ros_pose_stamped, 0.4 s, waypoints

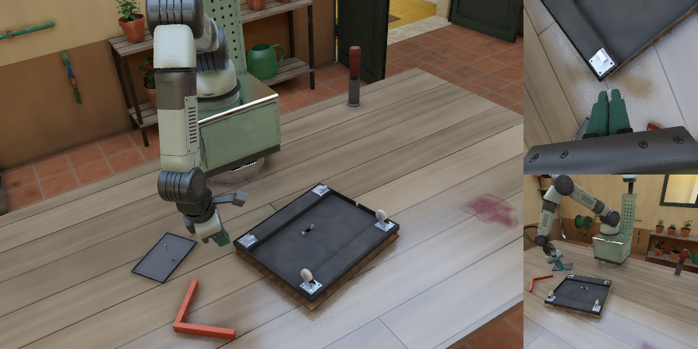R 370 -198 85, -16 33 -93, 94 -23 -24, 6. Camera 1191 -469 869, -73 35 -58, 48 87 -9
pose: {position: {x: 0.3700, y: -0.1976, z: 0.0850}, orientation: {x: -0.783, y: -0.594, z: -0.037, w: 0.180}}
gripper: {position: 0.0060}

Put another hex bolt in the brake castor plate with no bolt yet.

pose: {position: {x: 0.3834, y: -0.1678, z: 0.0782}, orientation: {x: -0.634, y: -0.760, z: -0.081, w: 0.114}}
gripper: {position: 0.0000}
